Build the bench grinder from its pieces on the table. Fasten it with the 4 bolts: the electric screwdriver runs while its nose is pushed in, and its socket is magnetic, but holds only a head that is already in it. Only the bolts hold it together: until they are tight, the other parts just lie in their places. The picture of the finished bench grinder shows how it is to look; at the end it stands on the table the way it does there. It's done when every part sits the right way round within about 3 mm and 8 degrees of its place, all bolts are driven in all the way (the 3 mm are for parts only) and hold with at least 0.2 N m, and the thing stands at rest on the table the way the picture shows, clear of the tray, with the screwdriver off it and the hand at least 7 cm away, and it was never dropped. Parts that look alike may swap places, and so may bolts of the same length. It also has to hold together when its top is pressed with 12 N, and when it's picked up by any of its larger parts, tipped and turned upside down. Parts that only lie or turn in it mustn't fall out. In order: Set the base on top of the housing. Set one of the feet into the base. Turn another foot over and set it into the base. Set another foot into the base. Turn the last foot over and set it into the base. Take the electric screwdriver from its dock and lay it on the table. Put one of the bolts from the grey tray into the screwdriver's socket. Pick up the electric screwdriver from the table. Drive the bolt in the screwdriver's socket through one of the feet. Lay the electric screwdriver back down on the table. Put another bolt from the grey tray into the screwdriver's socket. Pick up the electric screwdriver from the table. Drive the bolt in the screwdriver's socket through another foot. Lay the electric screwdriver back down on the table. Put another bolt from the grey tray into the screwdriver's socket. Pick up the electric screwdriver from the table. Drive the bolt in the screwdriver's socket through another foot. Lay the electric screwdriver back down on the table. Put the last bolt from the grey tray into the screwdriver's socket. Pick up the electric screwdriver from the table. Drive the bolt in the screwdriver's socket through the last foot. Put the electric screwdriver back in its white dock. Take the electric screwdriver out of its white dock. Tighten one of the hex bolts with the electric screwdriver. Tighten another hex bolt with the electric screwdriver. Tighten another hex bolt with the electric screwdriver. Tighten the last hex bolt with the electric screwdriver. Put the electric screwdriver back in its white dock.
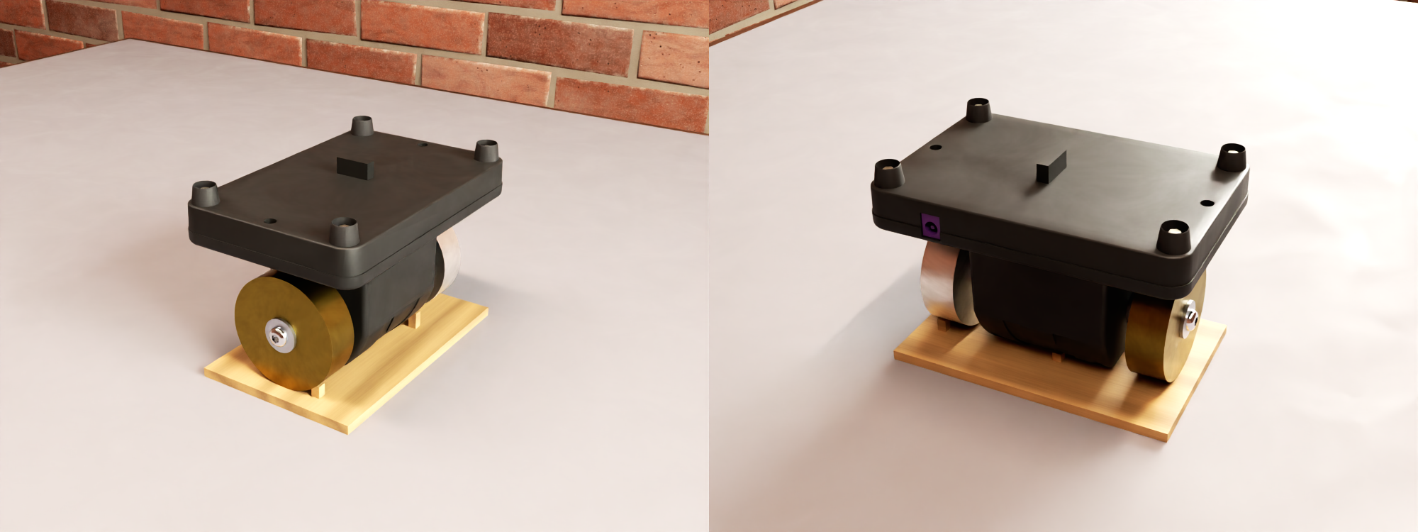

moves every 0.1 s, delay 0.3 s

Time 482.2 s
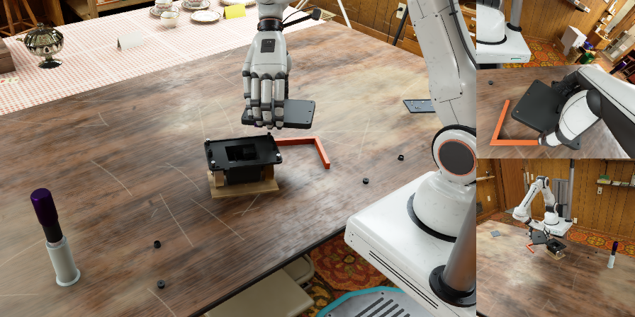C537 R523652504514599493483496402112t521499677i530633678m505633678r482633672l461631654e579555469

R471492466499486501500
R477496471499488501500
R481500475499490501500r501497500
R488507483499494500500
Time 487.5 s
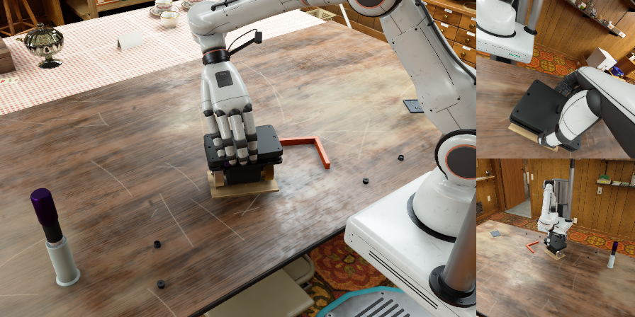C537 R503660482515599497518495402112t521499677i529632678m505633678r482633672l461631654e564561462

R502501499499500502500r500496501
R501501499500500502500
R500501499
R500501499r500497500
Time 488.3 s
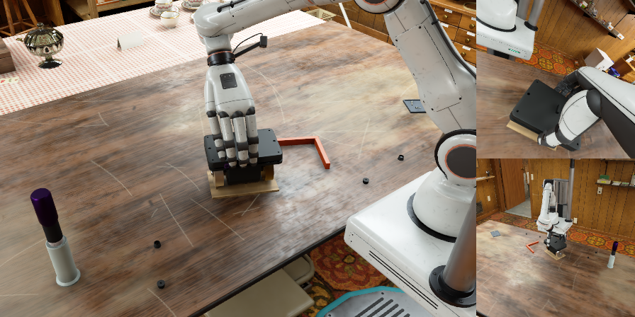C537 R503662482509600497518495402112t522499677i530632678m505633678r482632673l461631654e565560463

R502500500
Rt499516501
hold
Rt498516501
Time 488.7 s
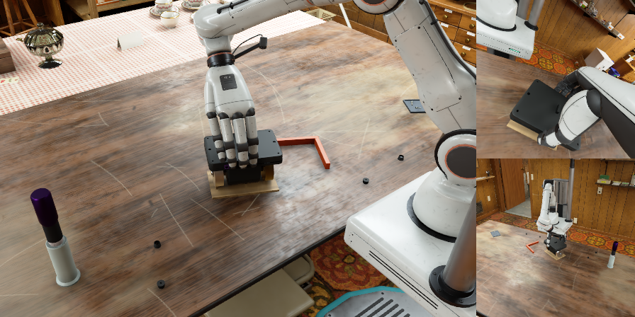C537 R503663482509600497518495402112t522499677i530632678m505633678r482632673l461631654e565560463

hold
hold
hold
hold
Rt499516501
hold
hold
hold
hold
hold
Rr501497500
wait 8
Rm501496500
hold
hold
Rt500515501i500492501
Rt500506500i500496500m500498500r500498500
Rt500499500i500501500m500501500r500501500
Rl500501500
Rt500499500i500502500m500502500r500502500l500502499
Rt500499500i500502500m500503500r500503500l500503499
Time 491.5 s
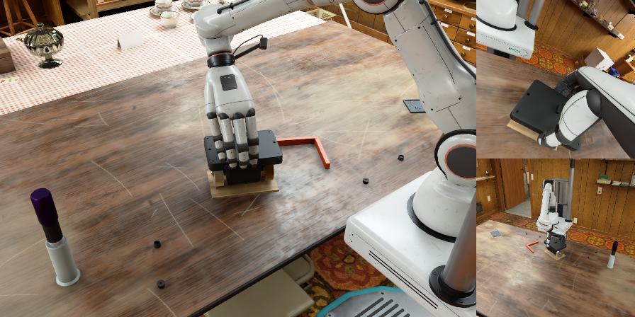C537 R503663482509600497518495402113t522498676i530632678m506633678r482633673l461631654e565560463

Rt500496500i500505500m500506500r500506500l499507497
Rt500491500i500506501m500510500r500511500l500510496
Rt500492500i500509500m500509500r500510500l500510495
Rm500505500l499509496
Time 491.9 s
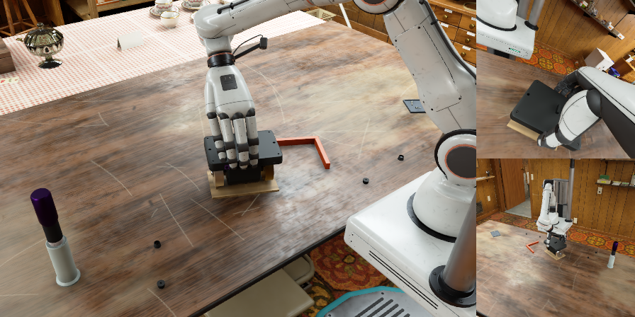C537 R503663482509600497518495402118t522496676i530635678m506636678r482636673l461632653e565560463

Rl499508496
Rl499506497
hold
hold
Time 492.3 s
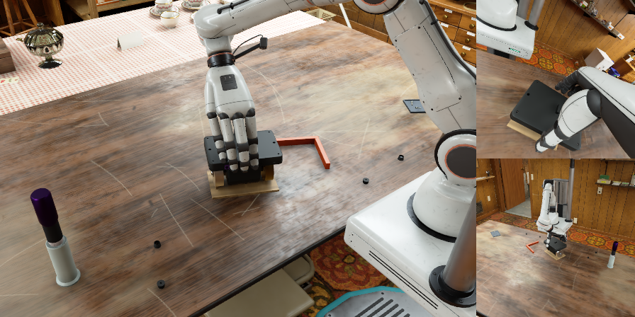C537 R503663482509600497518495402136t522488676i530644679m506646678r482647673l461641649e565560463

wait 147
R501498499
R501496500
R501492500
R502487500
R502483500
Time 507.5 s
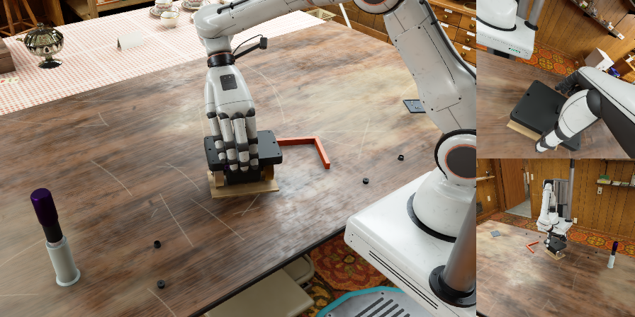C537 R503662482509600497518495402136t522487676i530643679m506646678r482647673l460645647e565560463

R501483500
R501485500
R501489499
R502493499
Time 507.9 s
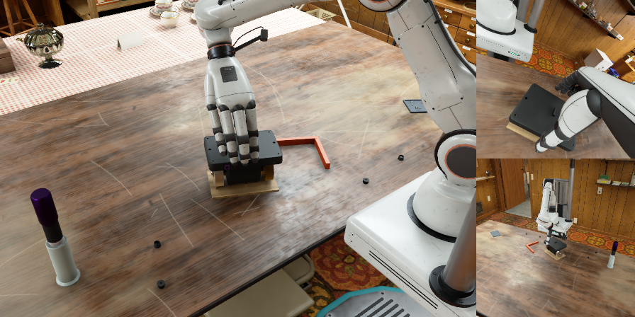C537 R503656482509600497519495402136t522487676i530643679m506646678r482647673l460645647e567558461

R502497500
hold
hold
hold
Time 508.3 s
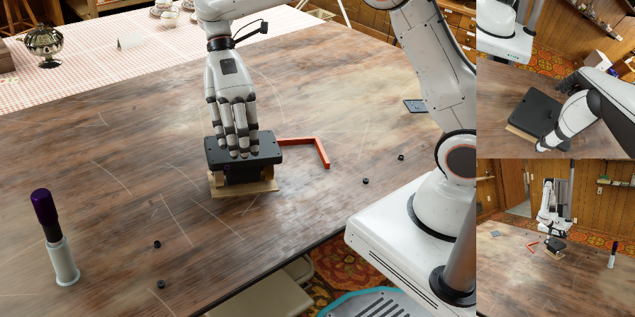C537 R503653482509600497519495402136t522487676i530643679m506646678r482647673l460645647e568557461

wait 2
Ri500503499
Rt500499500i499503499m500493500r500499500
Ri496504499m500466493r500475500l500492504
Rt500498499i494504498m501430467r501434483l504456507
Rt500498499i493503498m502433441r503417441l509418482
Rm503460441r503444430l509425441
Rm502487465r502481450l506465434
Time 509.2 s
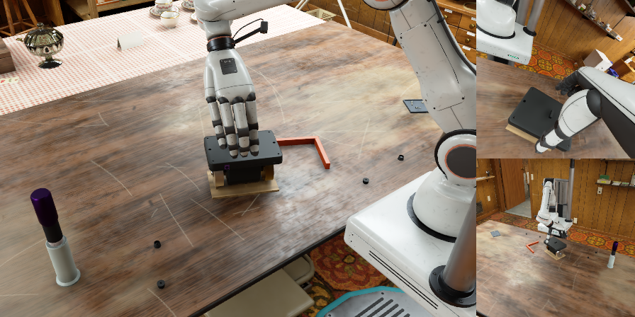C537 R503653482509600497518495402131t522486676i528645678m506632677r482639673l460643648e568558461

Rm501497487r501499483l500496462
Rm500499496r501500496l501501491
Rr500500497l501500497
Rr500500497
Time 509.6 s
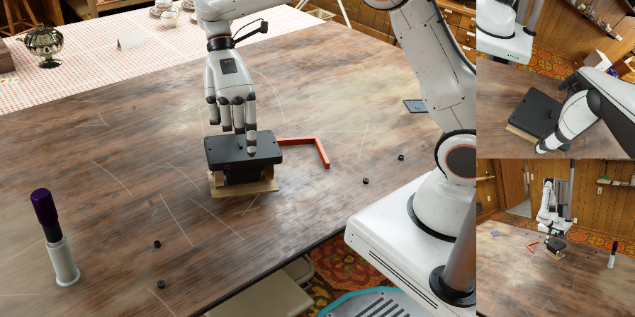C537 R503653482509600497518495402099t522485675i521648676m508563610r485556603l470553597e568558461

Rr500500497
Rr500500498
Rr500501498
hold
hold
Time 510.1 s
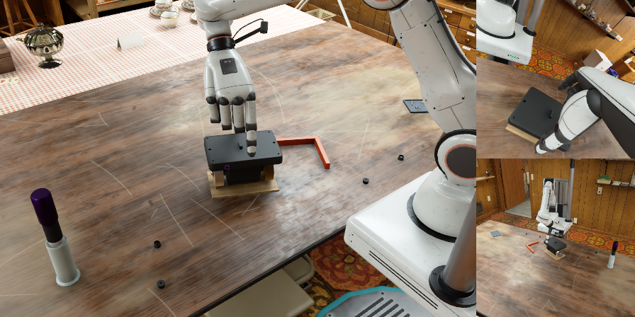C537 R503653482509600497518495402099t521485675i521648676m509562606r486556596l470555585e568558461

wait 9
R499499498t500511502i500488502
R496499493t500517502i500482502
R490499486501500501500t500516501i500484501
R483498479502500503500t500511500i500487500
R477498471502501503500t500511500i500488500
R473498465502501504500t500513500i500487500
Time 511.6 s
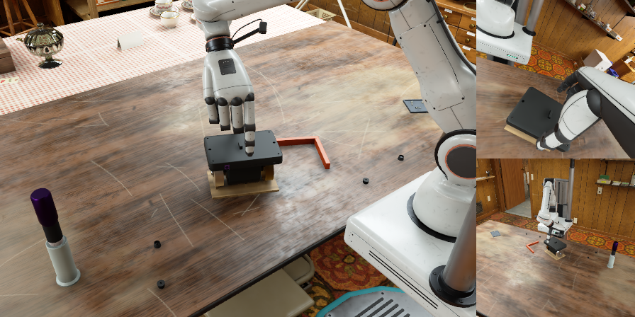C537 R502653480509600497518495402078t522498677i521633678m509562606r486557594l470555585e567558460

R476499470502501504500t500511500i500488496
R488498484t500509499i500488488
R493498489500501503500t500508494i502488480
R482499478500502505500t500510487i502489484
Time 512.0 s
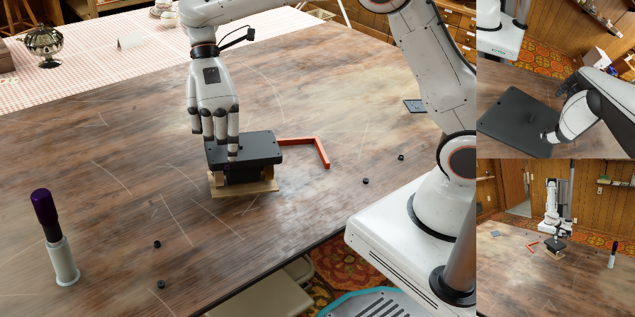C537 R490653467505600500518499402054t522514677i521616678m509562606r486557594l470555585e564557454

R472500465501502505500t500508485i502490492
R468501461502501505500t500504491i501490498
R470504463502501505500t501506490i500495500
R474511467501502504500t502511493i500495500
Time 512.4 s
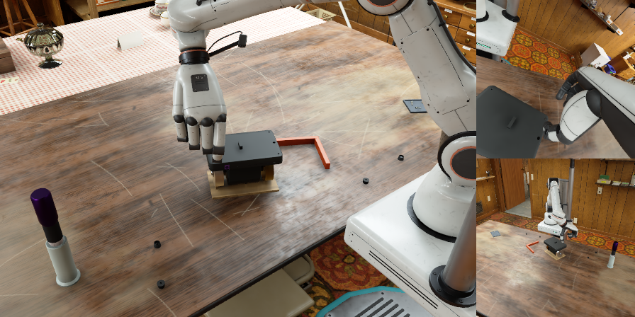C537 R484653461501600501516501401035t522525670i523601658m509562606r486557594l470555585e564557452

R476519470500502502500t502510495
R479527475499502500500t501508499
R480534477499502500500t500503500i500499500
R481538478499502500500
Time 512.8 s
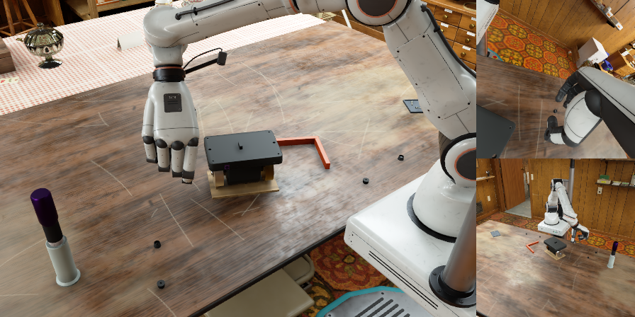C537 R470656444496600504513505401021t523534656i524593657m509562606r486557594l470555585e558560446

R483537480499501499500t500502500
R485536482500501500500t501501499i501496498m500500499r500500498l500500499
R489529487500501501500t501504498i501493497m500500496r500500496l500500496
R495513494t500501500i499500500m500500501r499500500l500501500
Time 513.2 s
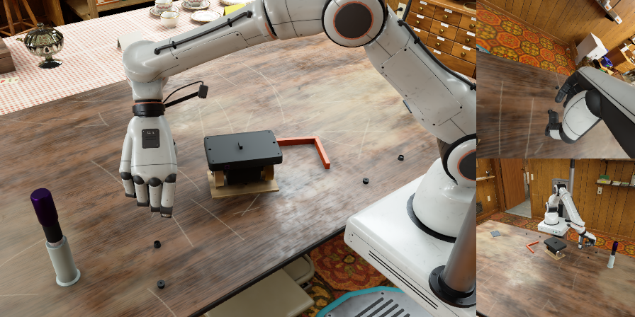C537 R460670434499600504511504401013t524542655i524591657m509562605r486557594l470555585e548569444

R499506498t500500501i499503501m500500502r500500501l500500501
R498511497500501501500
R497516496
R499512497
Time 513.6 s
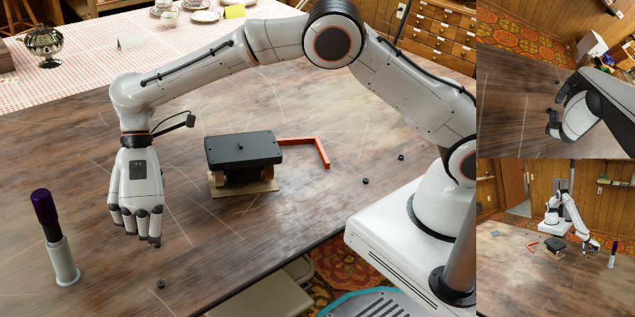C537 R455682428500600504510504401009t524544654i525588656m509561604r486557593l470556583e541576443

R501505499
hold
R501499500
hold
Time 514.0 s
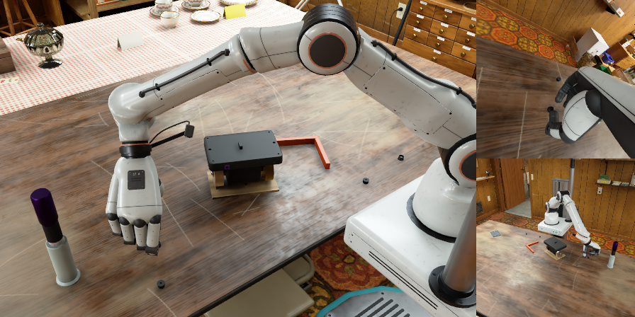C537 R454688427500600504509504400011t524544655i525590656m509561605r486557593l470555584e539579442

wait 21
R501500500
R502501500
R502503500
R502504500
R502505500
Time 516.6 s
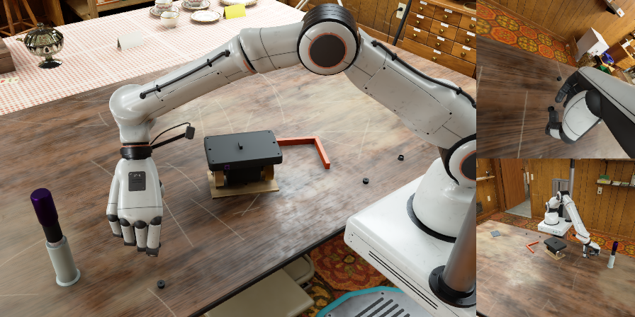C537 R454688427499600504509504400011t524544655i525590656m509561605r486557593l470555584e539579442

R501504500
R501503500
R501503500
hold
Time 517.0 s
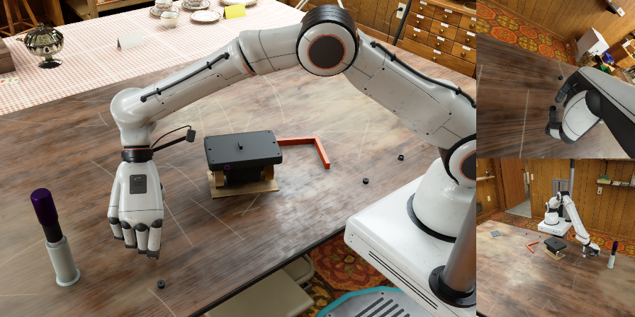C537 R454691427499600504509504400011t524544655i525590656m509561605r486557593l470555584e539580442

hold
Rt500503500i500497500
Rt500505500i501495500
Rt500505500
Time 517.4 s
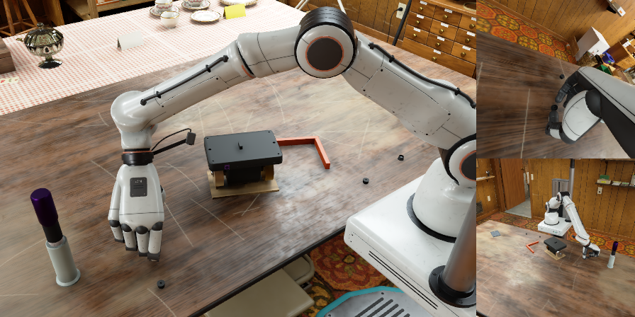C537 R454692427499600504509504400011t524544655i525590656m509561605r486557593l470555584e538581443

Ri501495500
Rt500502500i500495500
Rt500502500i500495500
Rt500503500i500495500
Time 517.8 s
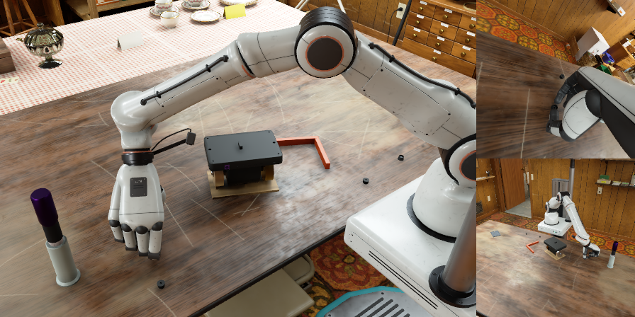C537 R454692427499600504509504400004t525549655i526586657m509561605r486557593l470555584e538581442

Rt500504500i500498500
Rt500500499i500498499m500501499
Rm500501497r500501498l501500498
Rm500500496r500501497l501501497
Rt500502499i500498499m500500497r500501497
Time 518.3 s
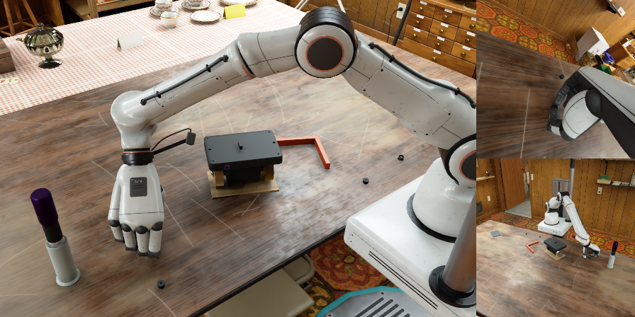C537 R454692427499600504509504400000t524551655i526582657m509561605r486557593l470555584e538580442

Rm500500498r500500497l500501498
R501497500
R502496500m500500499l500500499
R501495500
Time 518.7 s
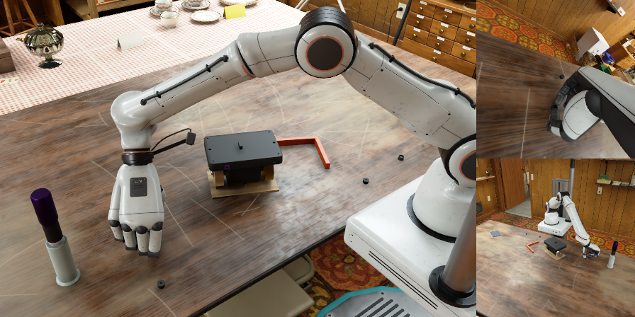C537 R454692427499600504509504400000t524550654i526581657m509562601r486558591l470556582e538581442

R501495500
R501495500
hold
hold
